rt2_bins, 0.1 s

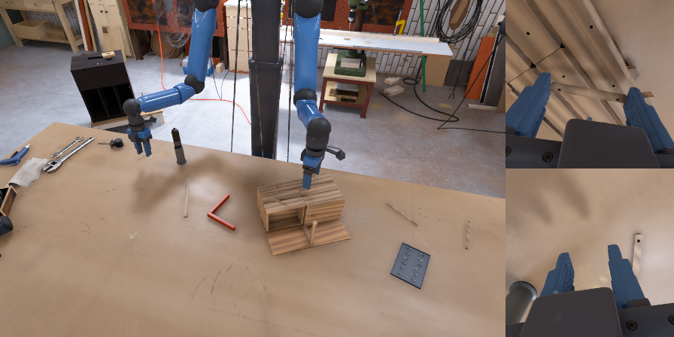R 479 -427 75, 8 1 -100, -13 -99 -2, 40. L 544 345 160, 1 1 -100, -97 24 -1, 82. Base. Camera 1397 368 948, -72 -21 -67, -27 96 -1

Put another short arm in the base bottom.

0 118 118 123 124 134 124 147 128 128 128 128 128 128 49 128 128 128
